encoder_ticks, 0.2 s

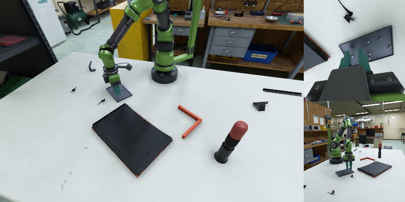R joints 39 30 -50 124 20 50 -32, 46 -328 43, 0 3 -100, -100 5 0, 23. Camera 678 -441 542, -65 33 -69, 47 88 -2
2493,2384,1479,3456,2279,2621,1682,23

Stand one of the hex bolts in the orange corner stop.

2545,2388,1444,3470,2299,2627,1708,23
